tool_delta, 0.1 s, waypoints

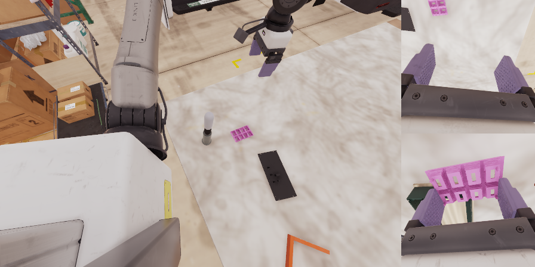R 354 531 -318, -1 100 1, 20 -1 98, 85. L 196 297 399, 0 100 -1, -12 1 99, 94. Base. Camera 1379, 0 91 42, 100 0 0

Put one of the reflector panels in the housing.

R480482501500500498495 L500500500 B500500500
